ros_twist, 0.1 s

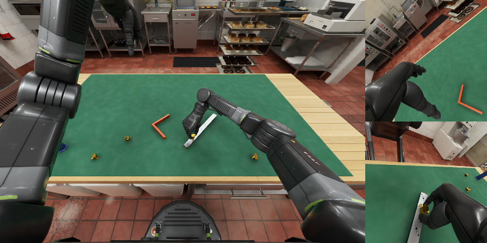R 477 -56 44, -6 -6 -100, -67 74 0, 10, tips 15 28 124, 15 62 126, 7 45 62, -10 43 56, -22 42 51. L 582 163 448, 0 0 -100, -100 0 0, 96, tips 15 12 123, 21 -106 124, 4 -106 125, -13 -107 122, -28 -104 102. Base. Head 0 46. Camera 105 0 594, 65 0 -76, 0 -100 0

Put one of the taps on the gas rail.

right_twist: {linear: {x: 0.004, y: 0.004, z: -0.022}, angular: {x: 0.06, y: 0.09, z: 0.02}}
right_gripper: {position: 0.000}
right_thumb: {thumb_x: 0.000, thumb_y: 0.000, thumb_z: 0.000}
right_index: {index_x: 0.000, index_y: 0.000, index_z: 0.000}
right_middle: {middle_x: 0.000, middle_y: 0.000, middle_z: 0.000}
right_ring: {ring_x: 0.000, ring_y: 0.000, ring_z: 0.000}
right_little: {little_x: 0.000, little_y: 0.000, little_z: 0.000}
left_twist: {linear: {x: 0.000, y: 0.000, z: 0.000}, angular: {x: 0.00, y: 0.00, z: 0.00}}
left_gripper: {position: 0.096}
left_thumb: {thumb_x: 0.000, thumb_y: 0.000, thumb_z: 0.000}
left_index: {index_x: 0.000, index_y: 0.000, index_z: 0.000}
left_middle: {middle_x: 0.000, middle_y: 0.000, middle_z: 0.000}
left_ring: {ring_x: 0.000, ring_y: 0.000, ring_z: 0.000}
left_little: {little_x: 0.000, little_y: 0.000, little_z: 0.000}
cmd_vel: {linear: {x: 0.000, y: 0.000}, angular: {z: 0.00}}
head: {pan: 0.00, tilt: 0.00}
